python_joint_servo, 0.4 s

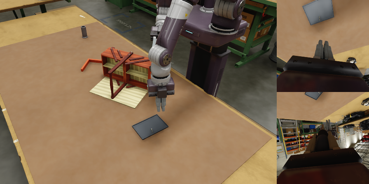R joints -43 9 51 119 0 -60 0, 364 94 313, 63 59 -50, -68 73 0, 34. L joints 9 48 15 85 -11 31 58, 505 280 202, 0 10 -99, -84 54 5, 7. Torso joints 826. Base. Camera 944 729 802, -45 -62 -64, -80 59 0
right.servo_j([-0.751, 0.165, 0.889, 2.077, -0.005, -1.045, 0.002])
right.gripper.move(0.034)
left.servo_j([0.153, 0.837, 0.265, 1.482, -0.192, 0.547, 1.017])
left.gripper.move(0.007)
torso.move(0.826)
base.move(0.000, 0.000, 0.000)

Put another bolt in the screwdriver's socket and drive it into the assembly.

right.servo_j([-0.651, -0.020, 0.656, 2.283, 0.006, -0.479, -0.003])
right.gripper.move(0.000)
left.servo_j([0.038, 0.967, 0.429, 1.363, -0.574, 0.362, 1.657])
left.gripper.move(0.009)
